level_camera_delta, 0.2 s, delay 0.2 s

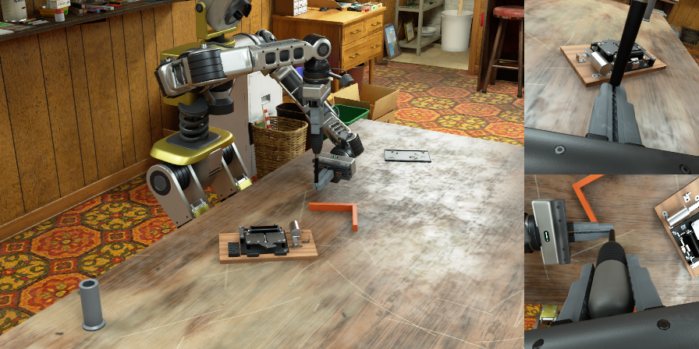R 132 596 1756, 2 100 -1, -31 0 -95, 32. L 137 764 1765, -52 23 -83, -85 0 53, 2. Base. Camera 853, -1 38 92, 100 2 0

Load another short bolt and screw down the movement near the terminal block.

R500501501500467500468 L500499500499500500498 B500500500
